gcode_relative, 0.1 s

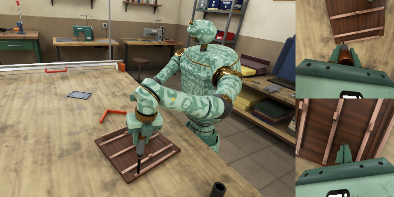R 527 179 21, 24 29 -93, 78 -62 0, 2. L 623 421 185, 0 -22 -98, -100 3 0, 30. Base. Camera 786 879 598, -32 -83 -45, -94 32 8

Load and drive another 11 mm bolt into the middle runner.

T1 G91 G1 X0.0 Y0.0 Z0.0 A0.0 B0.0 C0.0 S0.4
T2 G91 G1 X0.0 Y0.0 Z0.0 A0.0 B0.0 C0.0 S0.3
